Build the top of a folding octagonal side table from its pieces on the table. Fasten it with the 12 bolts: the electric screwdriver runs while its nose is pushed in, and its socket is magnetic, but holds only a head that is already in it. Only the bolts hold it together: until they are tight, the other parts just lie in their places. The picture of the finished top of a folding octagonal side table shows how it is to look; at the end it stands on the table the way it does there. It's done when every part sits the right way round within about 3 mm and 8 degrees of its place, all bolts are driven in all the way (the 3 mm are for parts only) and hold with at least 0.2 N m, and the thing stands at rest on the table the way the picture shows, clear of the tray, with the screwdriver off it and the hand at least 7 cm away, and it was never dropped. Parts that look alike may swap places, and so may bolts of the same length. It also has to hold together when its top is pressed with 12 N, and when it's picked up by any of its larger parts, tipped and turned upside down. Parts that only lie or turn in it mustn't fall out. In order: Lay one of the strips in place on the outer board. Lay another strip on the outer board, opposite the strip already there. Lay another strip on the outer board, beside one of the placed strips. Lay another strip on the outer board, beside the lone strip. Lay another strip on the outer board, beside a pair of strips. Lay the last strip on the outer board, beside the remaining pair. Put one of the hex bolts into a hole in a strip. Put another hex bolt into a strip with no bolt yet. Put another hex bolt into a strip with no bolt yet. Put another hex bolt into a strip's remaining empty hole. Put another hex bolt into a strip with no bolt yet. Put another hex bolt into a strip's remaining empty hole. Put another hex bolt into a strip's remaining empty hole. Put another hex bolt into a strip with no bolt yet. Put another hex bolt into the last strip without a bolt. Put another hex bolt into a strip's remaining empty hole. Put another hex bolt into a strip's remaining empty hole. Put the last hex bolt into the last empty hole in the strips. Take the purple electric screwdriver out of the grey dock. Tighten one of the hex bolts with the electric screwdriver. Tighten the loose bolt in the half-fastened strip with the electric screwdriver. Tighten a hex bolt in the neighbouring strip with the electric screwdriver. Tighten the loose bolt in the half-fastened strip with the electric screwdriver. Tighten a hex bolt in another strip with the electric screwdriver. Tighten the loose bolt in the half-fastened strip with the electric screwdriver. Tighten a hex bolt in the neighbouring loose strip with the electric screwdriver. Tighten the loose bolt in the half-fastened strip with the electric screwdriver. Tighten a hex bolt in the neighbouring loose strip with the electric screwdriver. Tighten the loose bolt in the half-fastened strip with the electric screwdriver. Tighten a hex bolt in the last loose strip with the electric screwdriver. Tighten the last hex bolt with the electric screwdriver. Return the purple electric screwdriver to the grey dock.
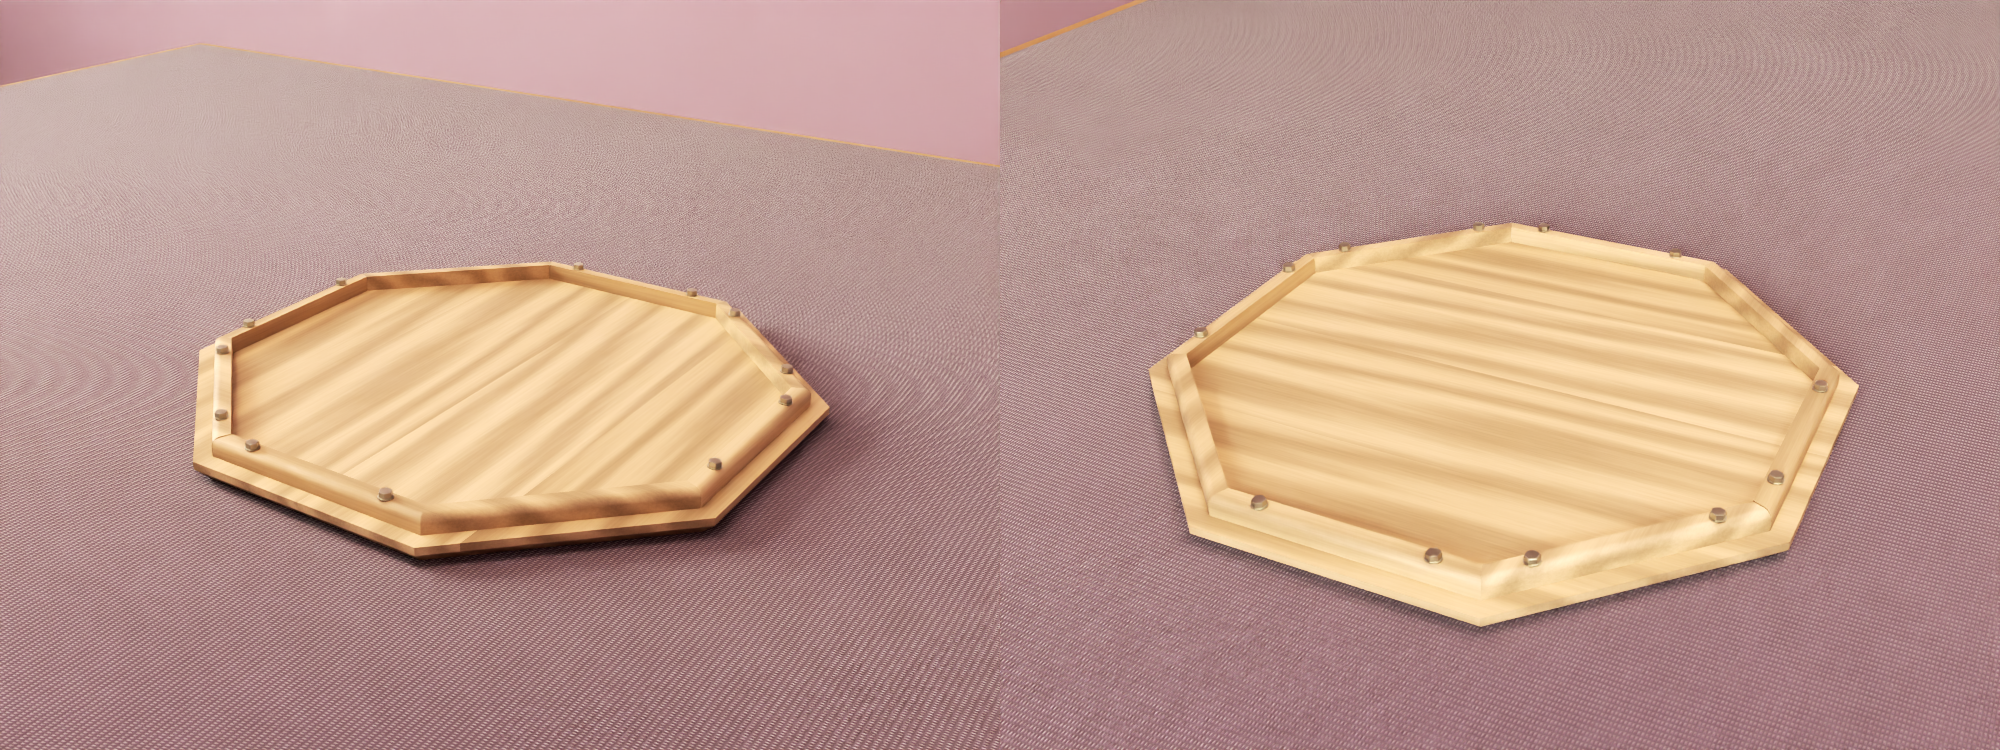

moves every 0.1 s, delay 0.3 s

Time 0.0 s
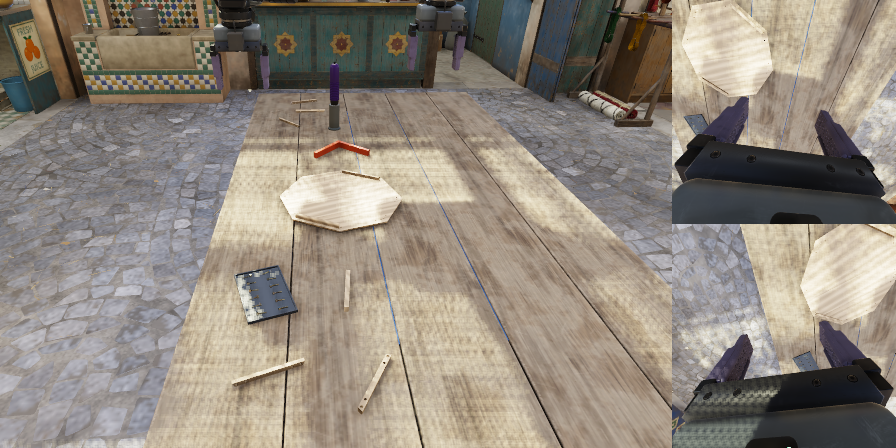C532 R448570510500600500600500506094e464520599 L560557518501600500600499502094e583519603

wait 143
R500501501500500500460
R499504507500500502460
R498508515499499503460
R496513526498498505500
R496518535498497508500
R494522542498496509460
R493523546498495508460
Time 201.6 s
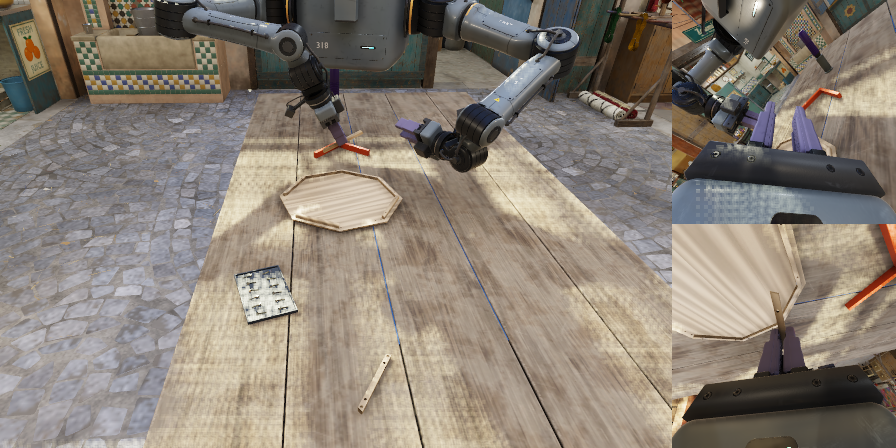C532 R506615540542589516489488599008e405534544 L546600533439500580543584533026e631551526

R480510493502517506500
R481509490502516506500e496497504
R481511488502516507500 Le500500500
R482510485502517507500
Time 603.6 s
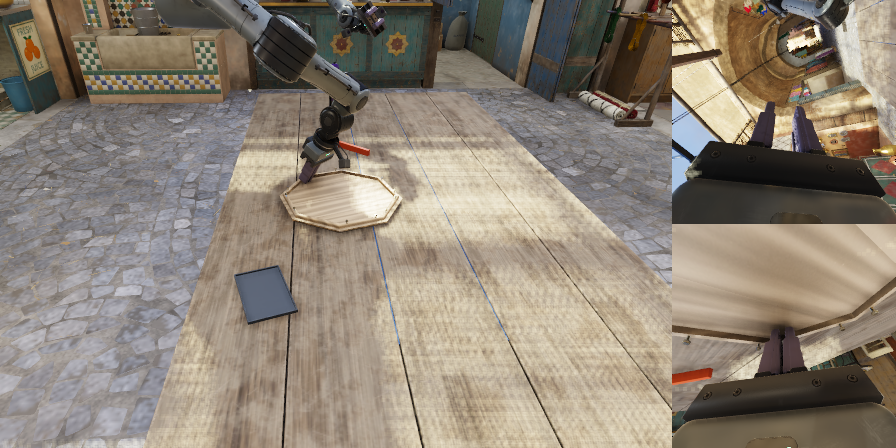C532 R479642538458589519446493416014e478539471 L532543605505479402563577487026e478513719

hold
hold
hold
hold
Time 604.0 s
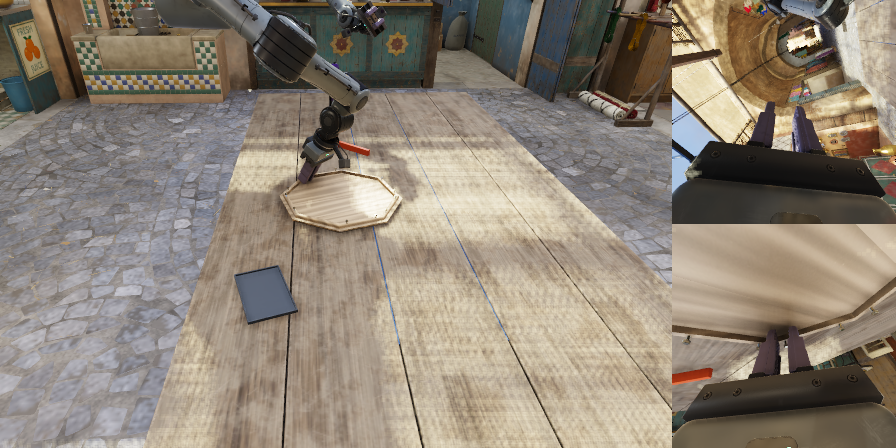C532 R479642538458589519446493416016e478539471 L532543605505479402563577487026e478513719

hold
hold
hold
hold
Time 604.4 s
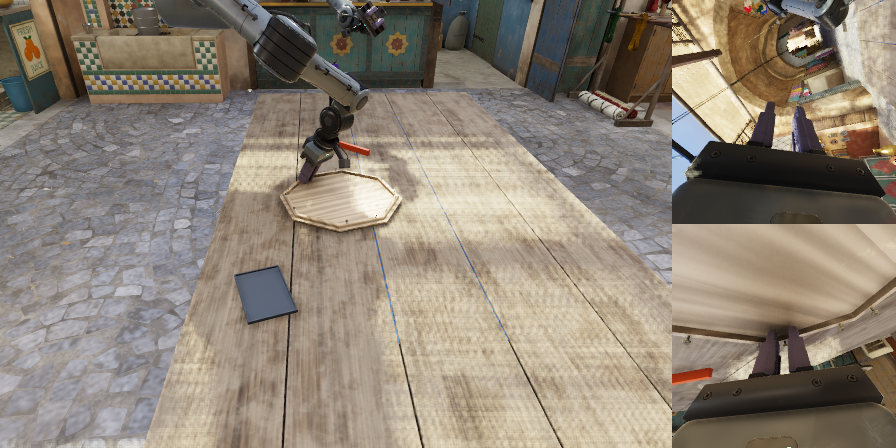C532 R479642538458589519446493416016e478539471 L532543605505479402563577487026e478513719

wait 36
R500497500
R500493500
R503487496499500498500
R508481489498500497500
R516477479498500495500
R523477470497500493500
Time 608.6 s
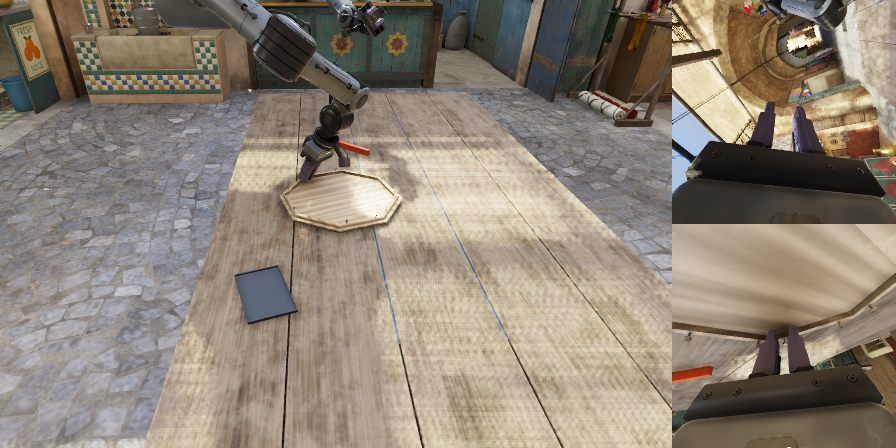C532 R479641538459589519446493416016e478538470 L532543605505479402563577487026e478513719

R527479464496500492500
R530481461495499491500
R532483459495499490500
R532485458495500490500
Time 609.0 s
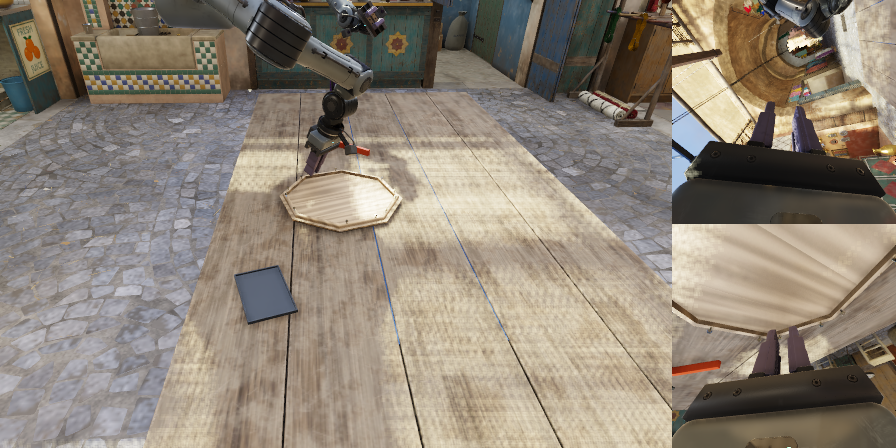C532 R486631529466593516445495416016e475530464 L532543605505479402563577487026e478513719

R532486458495500490500
R533486458495499490500e489482488
R533487459496499490500
R532489461496500490500
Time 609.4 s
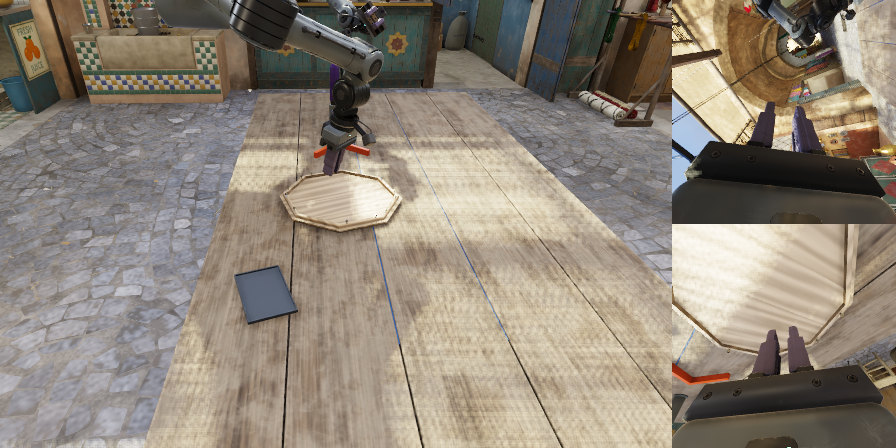C532 R500623511480598509445497416016e470521456 L532543605505479402563577487026e478513719

R525493470496500492500
R517497482497500495500
R510499491
R505499496500500499500
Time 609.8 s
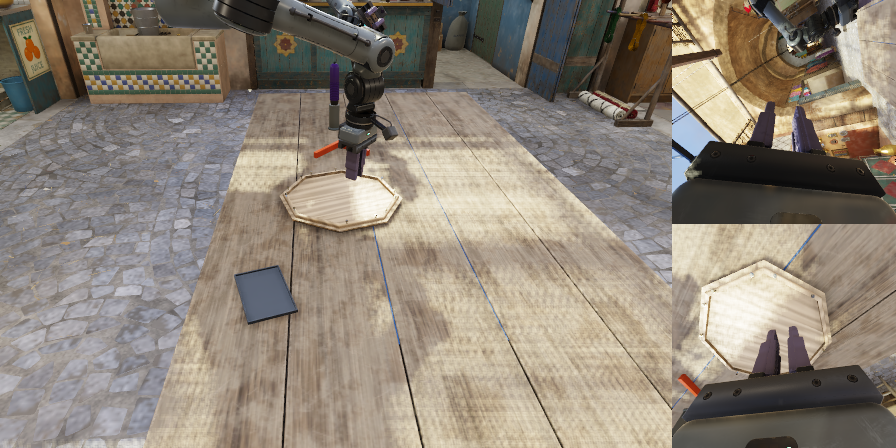C532 R515618493495600503446499416016e465515451 L532543605505479402563577487026e478513719

hold
R500500499
hold
hold
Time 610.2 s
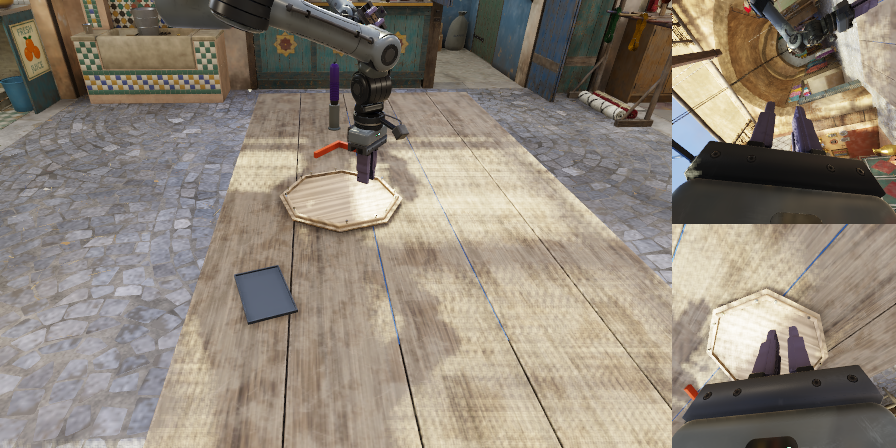C532 R520617487500600500446500416016e465514451 L532543605505479402563577487026e478513719

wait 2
B499502506
B496507519
B493512534
B490517547
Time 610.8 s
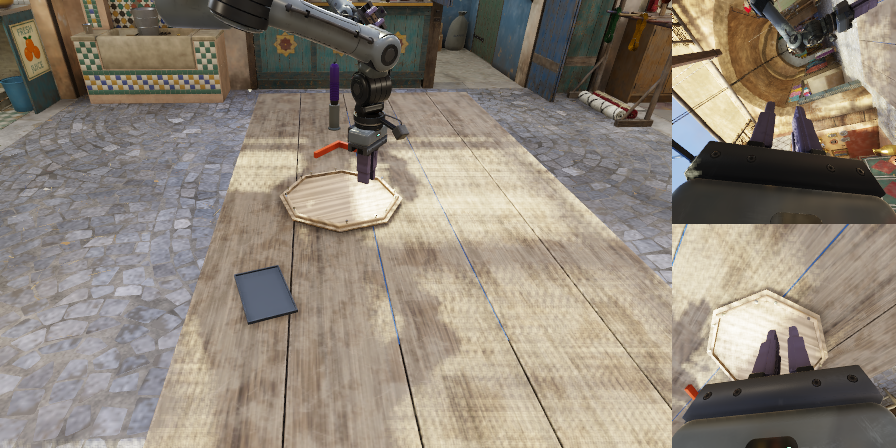C532 R520617487500600500446500416016e464514451 L532543606505479402563577487026e478513719

B487520557
B485523564
B484524568
B484524569
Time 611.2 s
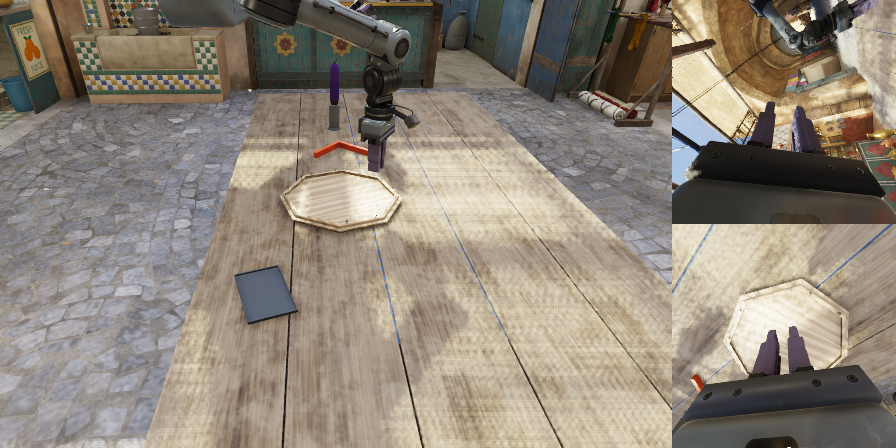C532 R528617506500600500456500410016e475514461 L526543625516479404564577494026e463513729

B485523566
B487520558
B490516548
R500499498500500499500 B493512535
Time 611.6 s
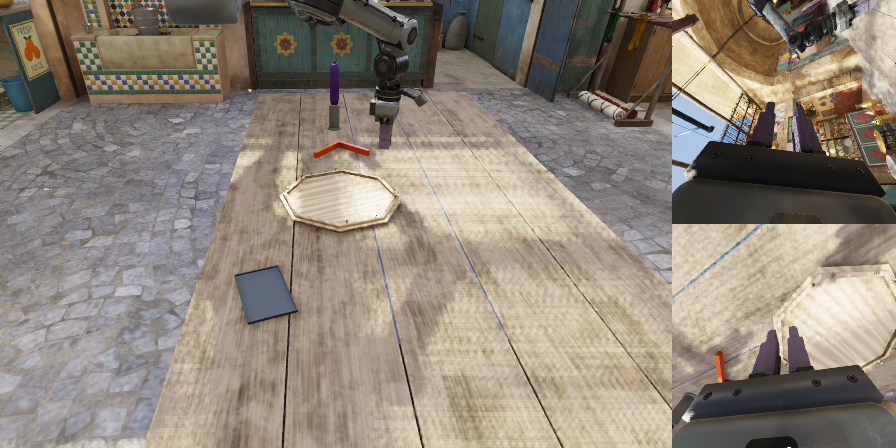C532 R536617542500600500476500403016e494514486 L509543658536479409564577508026e427513746

R501499498 B496508521
hold
hold
hold
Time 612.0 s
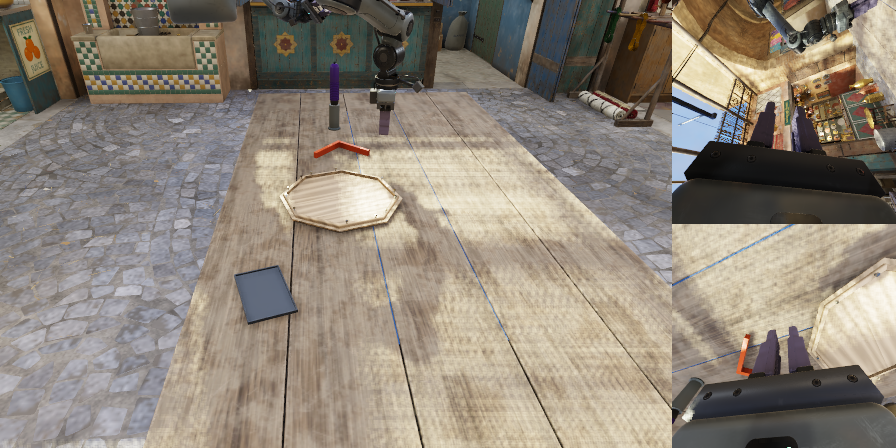C532 R537617566500600500489500401016e504514507 L495543677548479415562577516026e398513753

hold
hold
hold
hold
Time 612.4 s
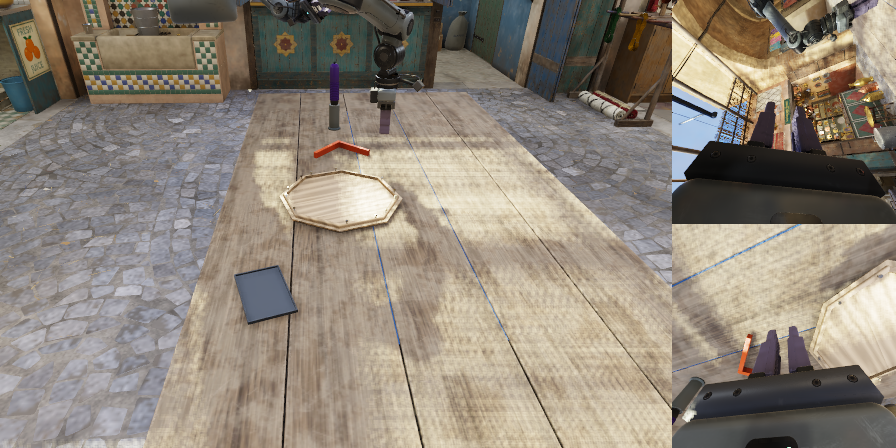C532 R538617566500600500489500401016e505514509 L495543677548479415562577516026e396513754

hold
hold
hold
hold
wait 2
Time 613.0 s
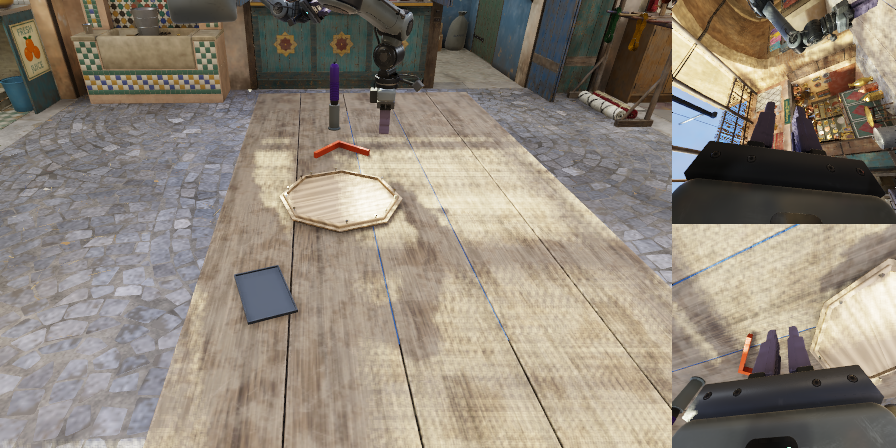C532 R538617566500600500490500401016e505514509 L495543677548479415562577517026e396513754

hold
L500500500500500500537
L500502499502500501500
L501504497505501502500
L502507494509501503500
L503511492513502504500
L503513491515502505500
L503513490517503506500
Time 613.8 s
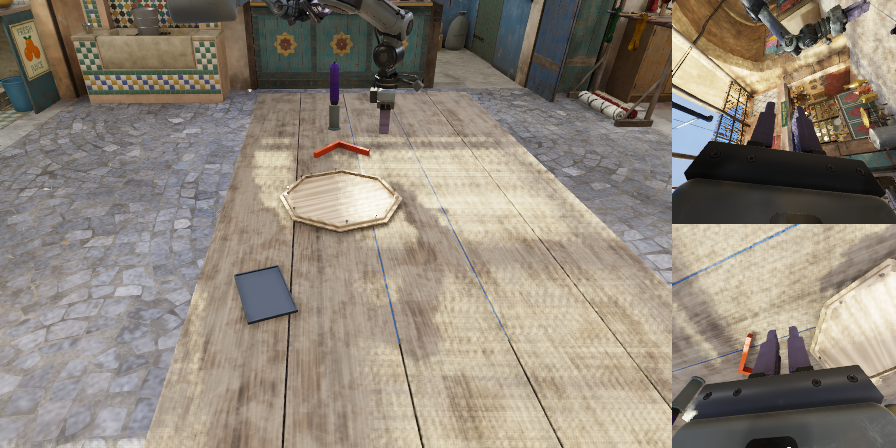C532 R538617566500600500490500401016e505514509 L495544676548485414561577520027e395512754

L503514490518503506500
L503515490518503506500
L502515490518503506500
L502514490518502506500
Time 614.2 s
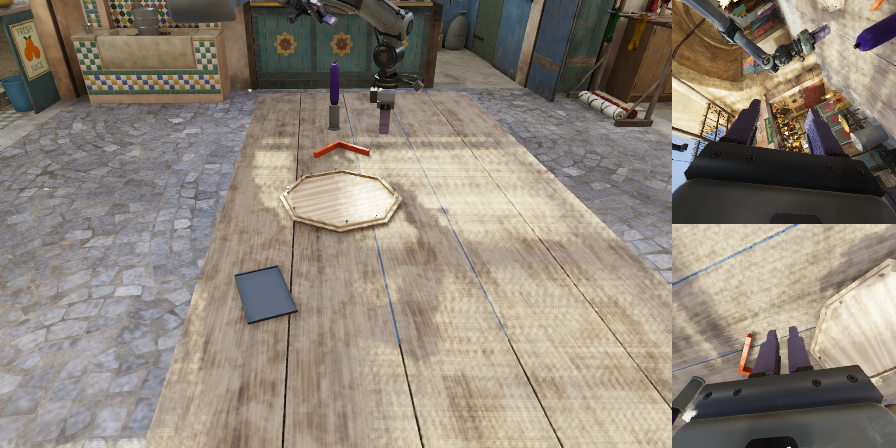C532 R538617566500600500490500401016e505514509 L496550672545509411555575536063e395508754

L503514491518502506500e520484498
L503513491518503507500
L503513492517503507500
L502514491517502506500
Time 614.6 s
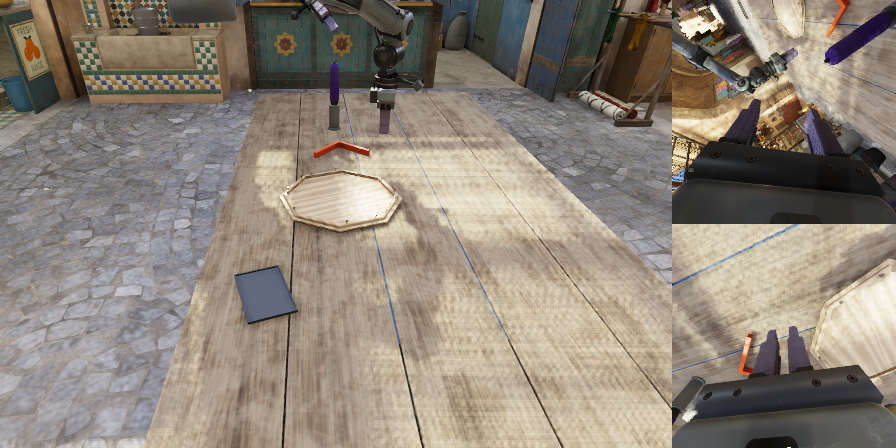C532 R538617566500600500490500401016e505514509 L497556668540537416550568554063e400504754

L502513491518502506500
L502513492518503506500e535477488
L503513493517503506500
L502513493518502506500
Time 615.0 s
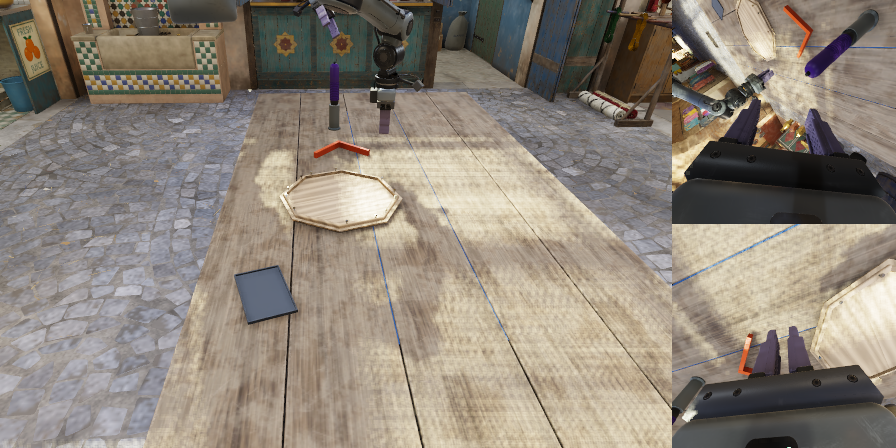C532 R538617566500600500490500401016e505514509 L498562664532561428547556568063e412496752

L501512492518502506500
L502512493517503506500
L502512494517503506500e539478469
L502511494518502506500
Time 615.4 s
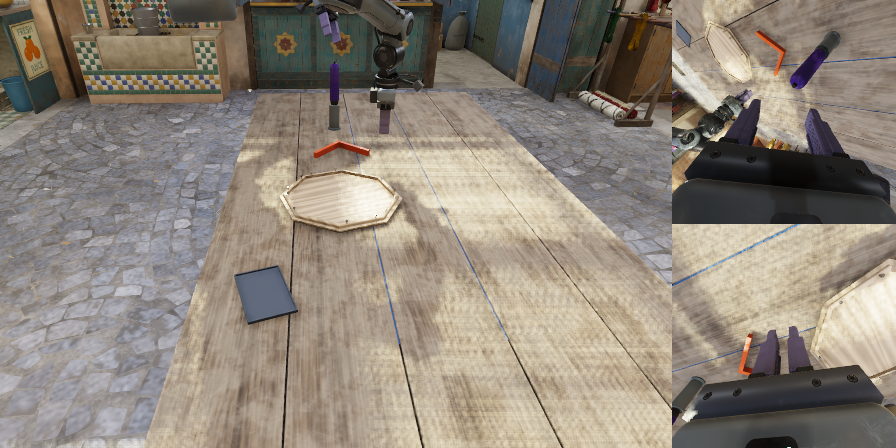C532 R538617566500600500490500401016e505514509 L499567661522581446545540580063e428487746

L502511493518502506500
L503511493517503506500
L503510493517503506500
L502509494516502506500
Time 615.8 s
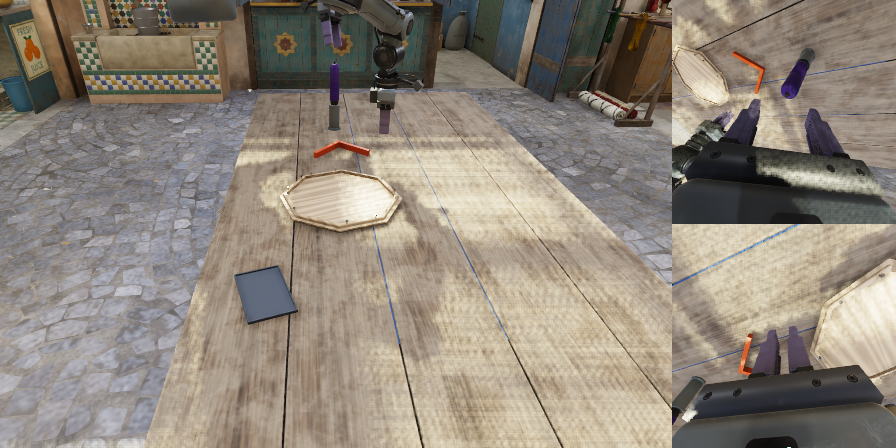C532 R538617566500600500490500401016e505514509 L500572658512594469545522586063e445478733

L501507495512502504500e521492463
L501504497508501503500
L500502499505501502500
hold
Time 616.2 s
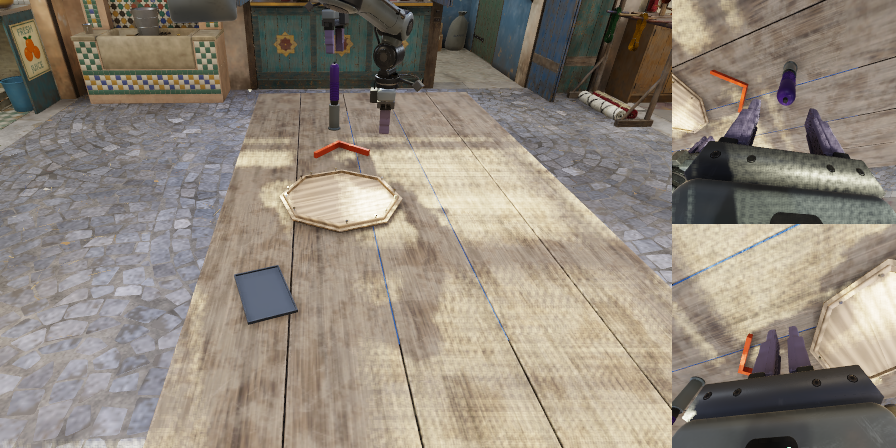C532 R538617566500600500490500401016e505514509 L502576655503600493547505588063e460473714

L500501500501500500500
hold
hold
hold
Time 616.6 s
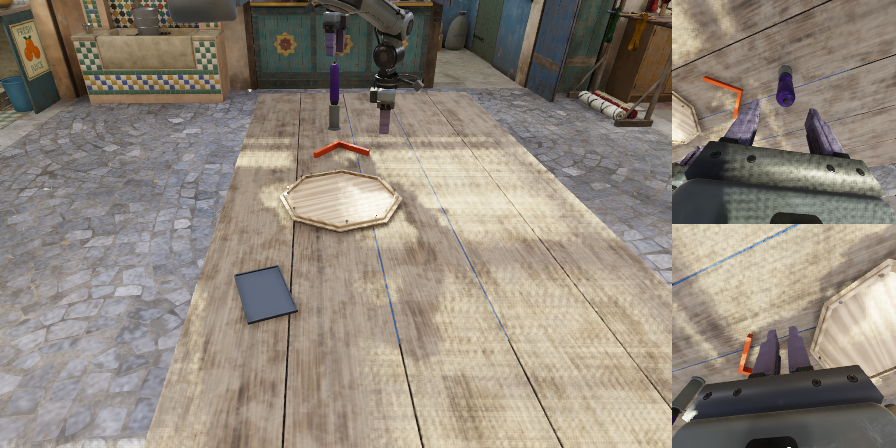C532 R538617566500600500490500401016e505514509 L502577655500600499548500588063e464471707

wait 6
L499501500
L499506500
L499511501
L499517501
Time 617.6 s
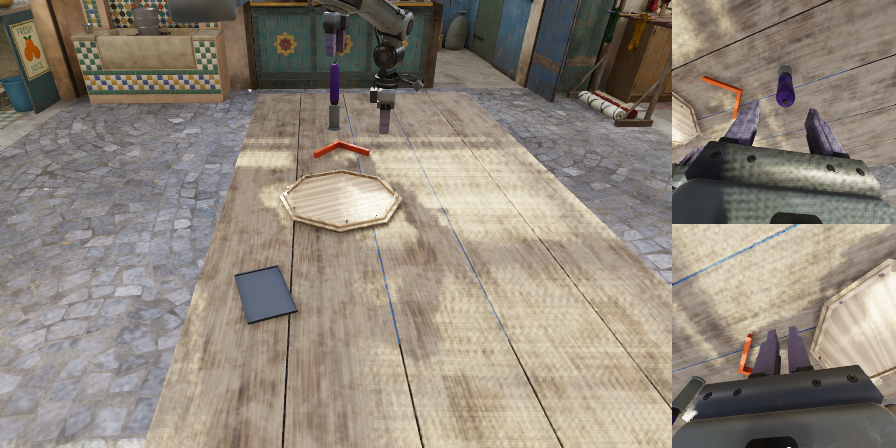C532 R538617566500600500490500401016e505514509 L502577655501600500548500588063e464471706

L499523501
L499526501
L500527501e507515497
L500527501
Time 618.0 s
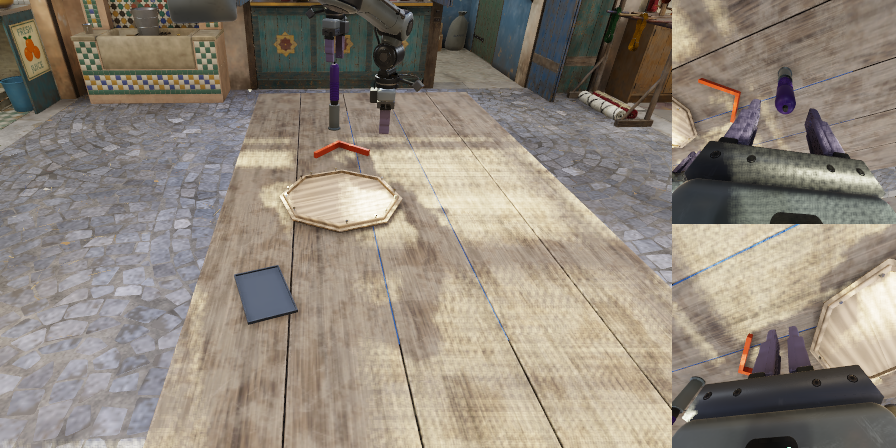C532 R538617566500600500490500401016e505514509 L501583655500600500548500588063e465474707

L499526500
L500521500
L500516501
L500511501
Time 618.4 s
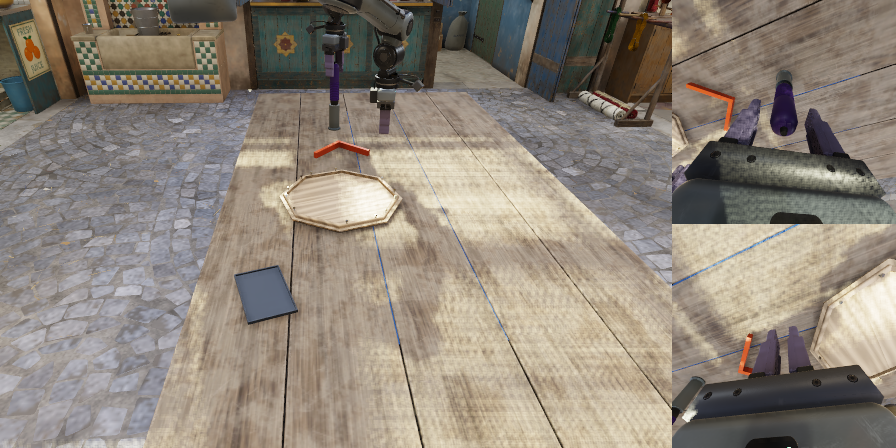C532 R538617566500600500490500401016e505514509 L501596655500600500548500588063e468482705

L500506500
hold
hold
L500500500500500500460
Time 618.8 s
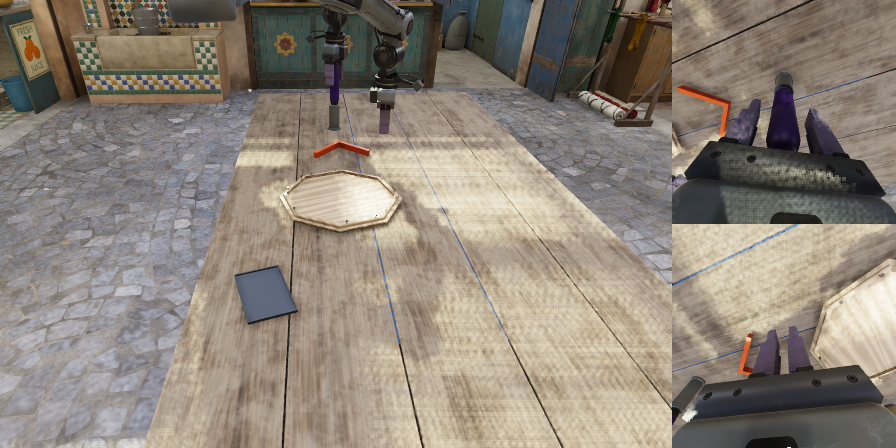C532 R538617566500600500490500401016e505514509 L501602656500600500548500588063e470487705

L500500500500500500460
L500500500500500500460
hold
L500500500500500500460
L500500500500500500460
hold
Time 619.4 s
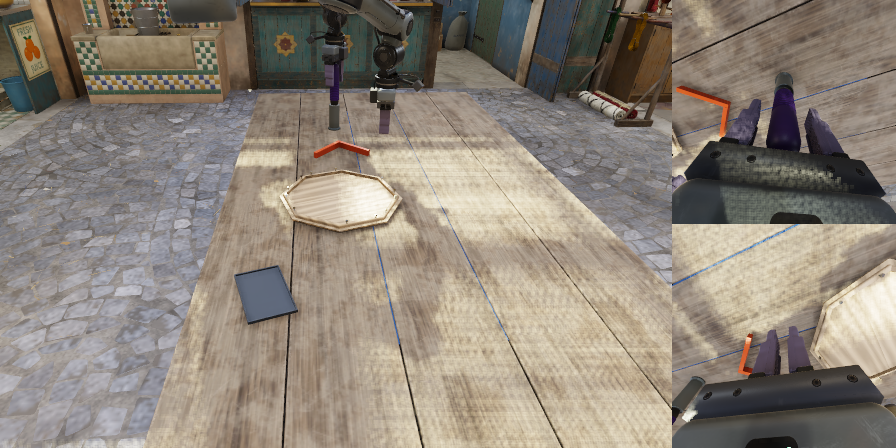C532 R538617566500600500490500401016e505514509 L501602656501600500548500588056e470488705

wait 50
L500499500
L500498500
L501495500
L501489500
L501482501e496486501
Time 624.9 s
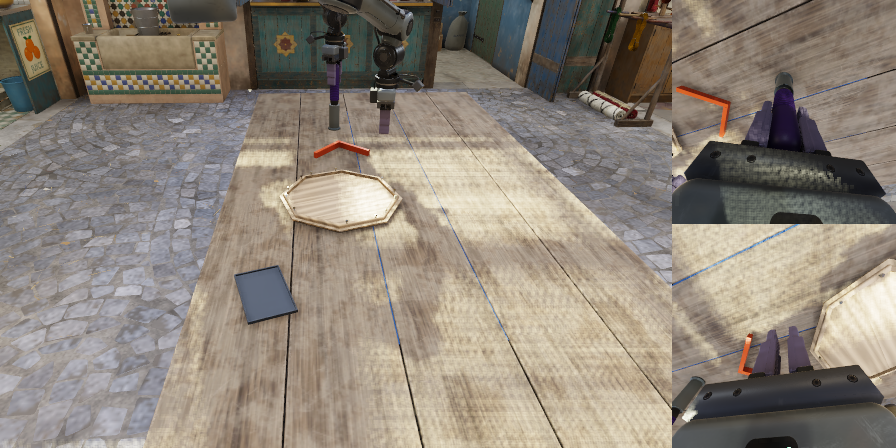C532 R538617566500600500490500401016e505514509 L501602656501600500548500588034e470488705

L500473501
L500466501
L501462501e489475504
L501460501
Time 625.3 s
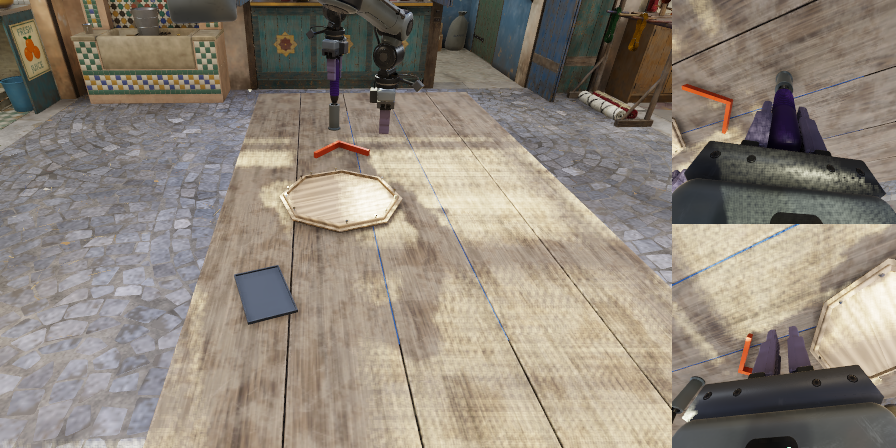C532 R538617566500600500490500401016e505514509 L501597656501600500548500588034e469485705

L500462500
L500467500
L500477499e492485500
L500486500
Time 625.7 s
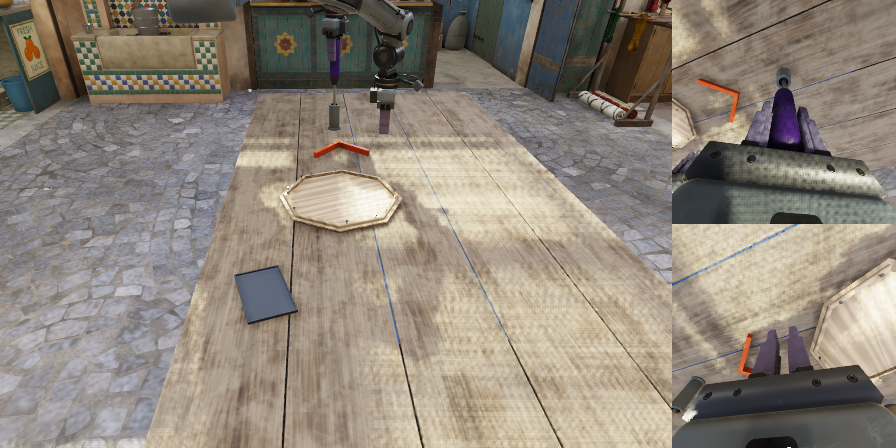C532 R538617566500600500490500401016e505514509 L501580656501600500548500588034e465474707

L500493500
L501496499
hold
hold
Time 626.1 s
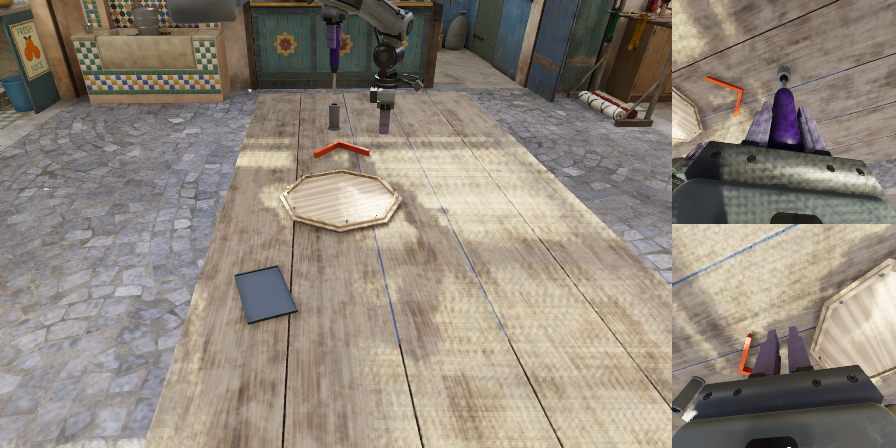C532 R538617566500600500490500401016e505515509 L501571656501600500548500588034e461468708

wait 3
B500500498
B502499488
B505498471
B507497454
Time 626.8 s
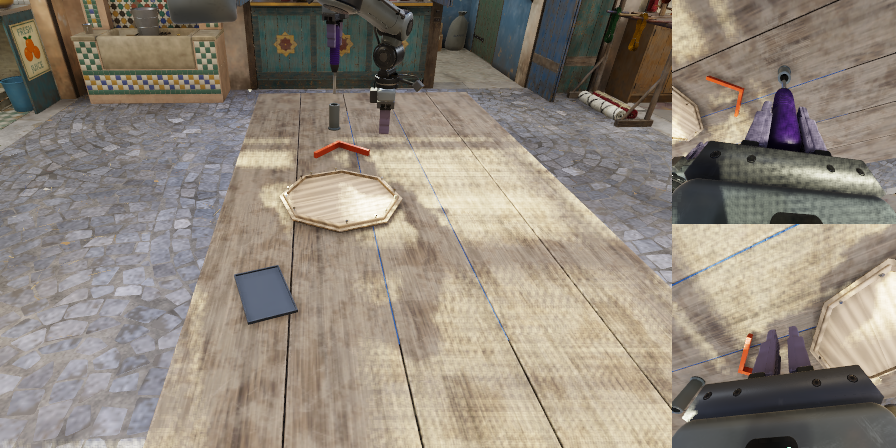C532 R538617566500600500490500401016e505515509 L501571656500600500548500588034e461468708

B508496444
B508496443
B508497449
B506498462
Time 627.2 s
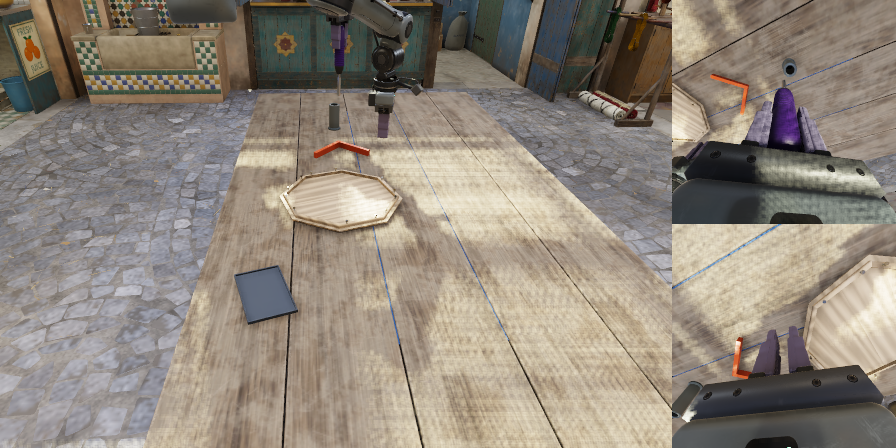C532 R536617555500600500481500402016e498515500 L507571647500600500555500583034e471468703

B503499480
B501499489
B503499481
B506499464
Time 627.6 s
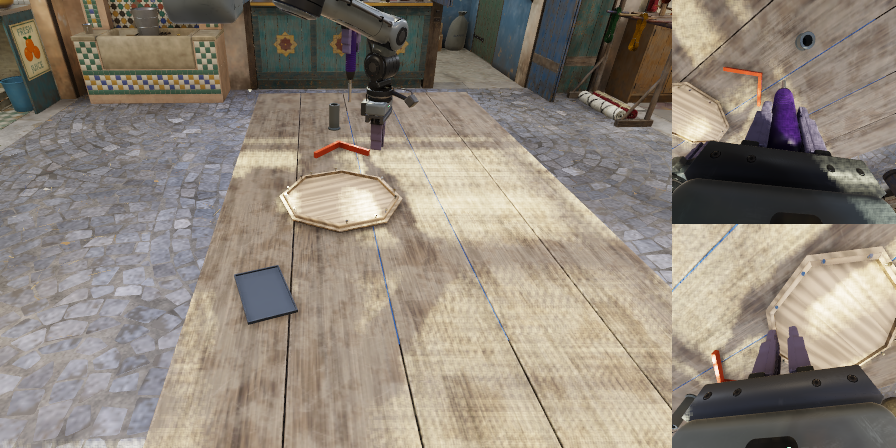C532 R530617535501600500466500406016e484515487 L515571630500600500568500574034e489468690

B508499449
B509498443
B509498446
B507499457
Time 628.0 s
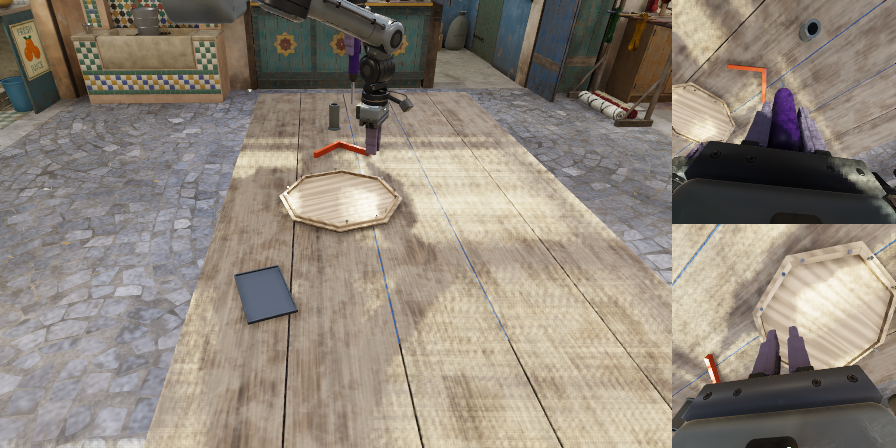C532 R526617527500600500460500408016e477515482 L518571623500600500572500569034e496468685

B505500473
B502500487
B502500486
B505500471
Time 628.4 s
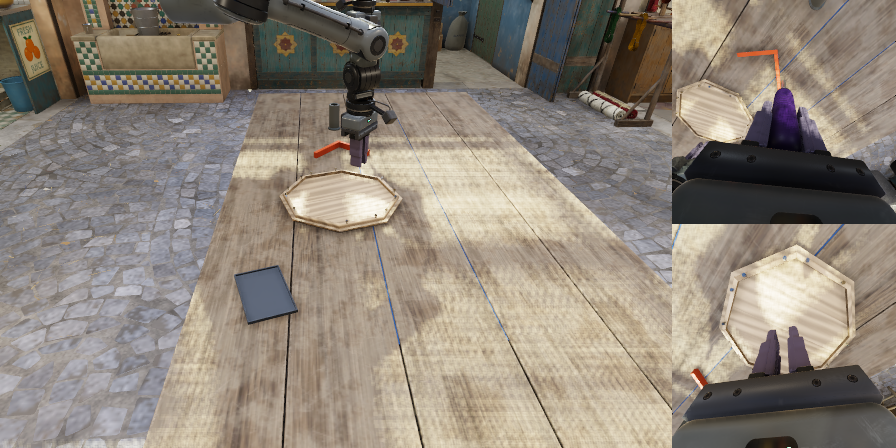C532 R516617508501600500446500416016e460515472 L523571604500600500583500556034e511468669

B508500453
B509501444
B509501443
B508500450
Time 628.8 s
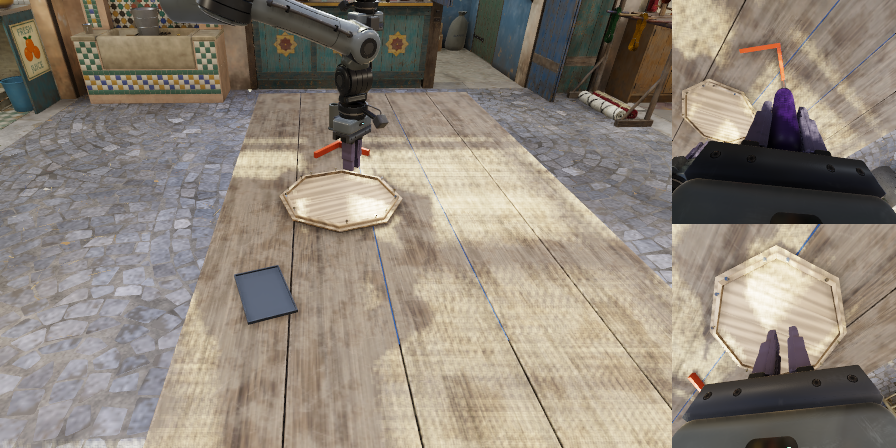C532 R510617503500600500441500420016e453515469 L524571598500600500586500551034e516468663

B506500464
B503500483
B502501489
L501499502 B503502478
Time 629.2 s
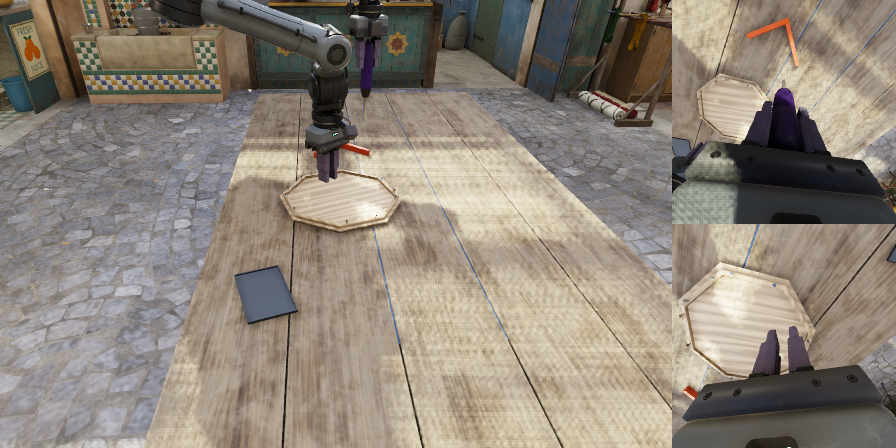C532 R496617487501600500428500431016e433515464 L525571579500600500593500536034e528468644

B506502460
B509502448
B510503443
B508503447
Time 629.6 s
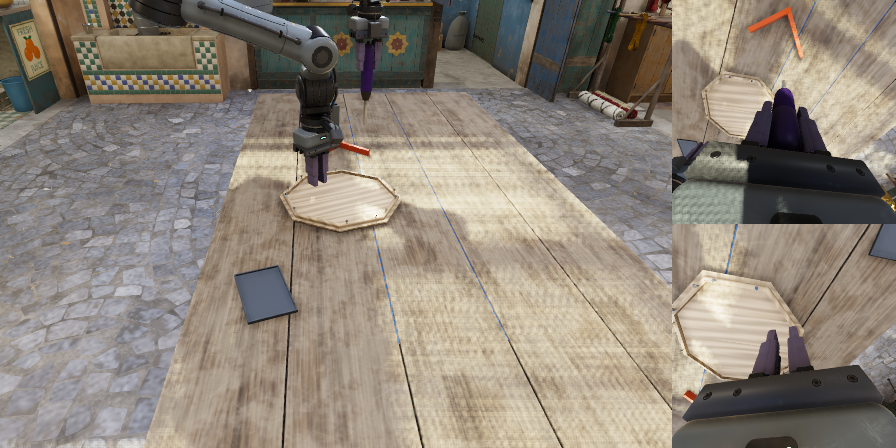C532 R490617483501600500424501435016e426515463 L525571573500600500595500530034e532468638

B506502458
B504501476
B502501489
B502501484
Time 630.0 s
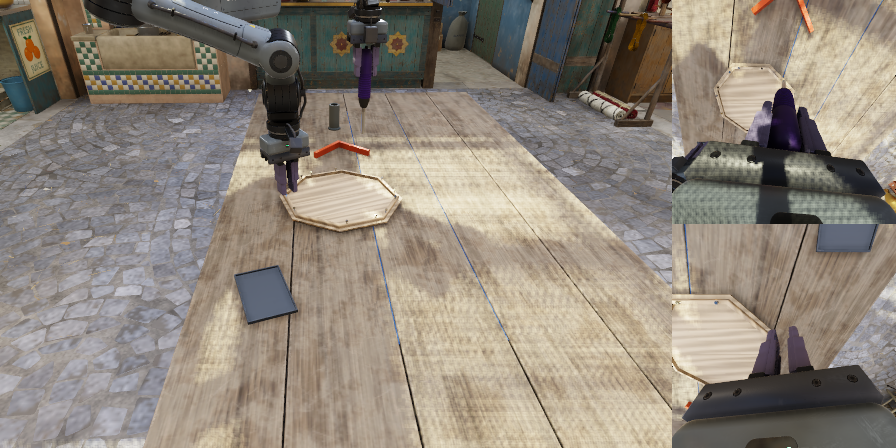C532 R473617472501600500414500449016e407515464 L522571555500600500599500514034e540468618

B504503467
B507504451
B508505443
B508505443
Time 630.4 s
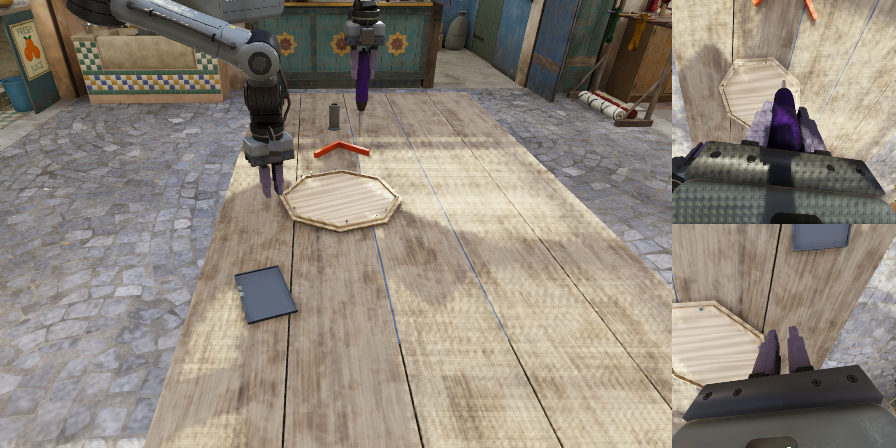C532 R466617469501600500411501454016e399515465 L521571549500600500600500508034e542468610

B507504452
B504503466
B502501484
B501501489
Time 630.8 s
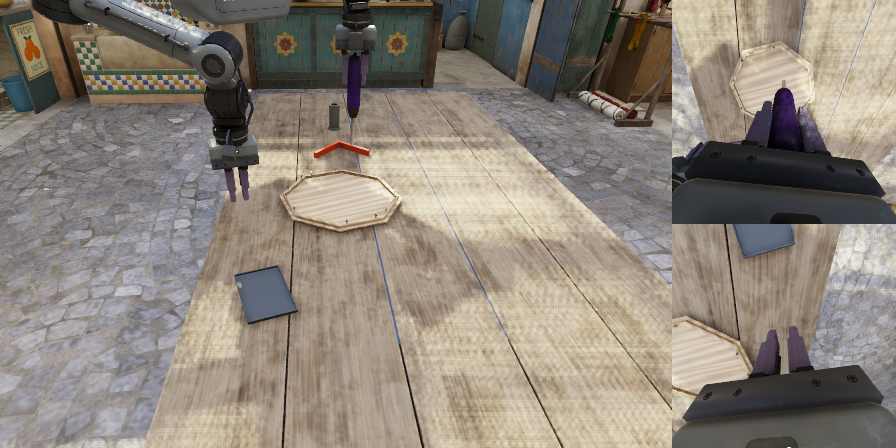C532 R447617463501600500405500469016e381515470 L514571533500600500600500491034e545468591

B503503477
B505505458
B506506446
B506506442
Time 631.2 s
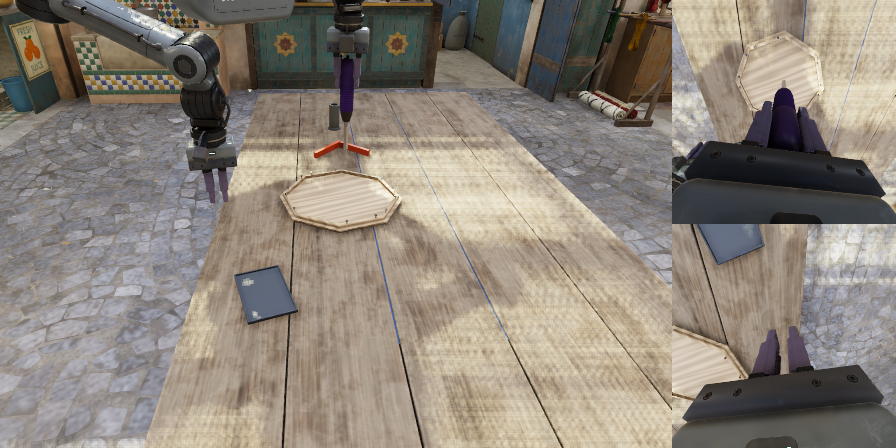C532 R438617462501600500403501476016e373515474 L510571527500600499599500484034e546468582

B506506447
B505505459
B503503476
hold
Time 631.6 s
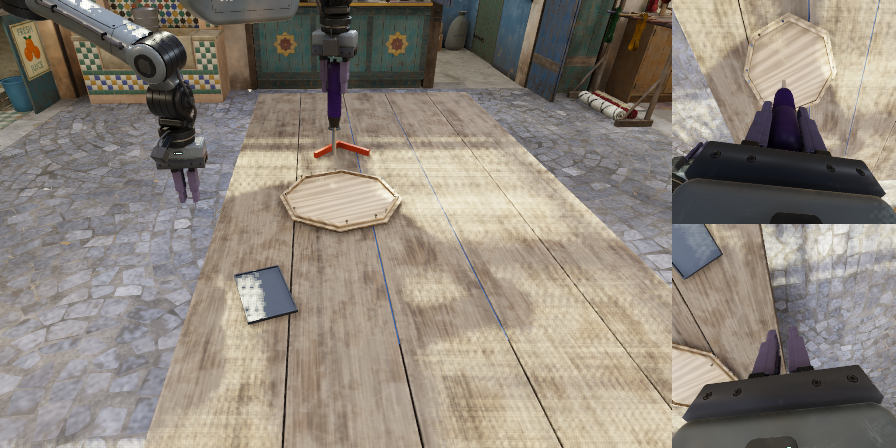C532 R420617462500600500400500491016e357515484 L501571515500600500595500469034e545468565

hold
hold
hold
hold
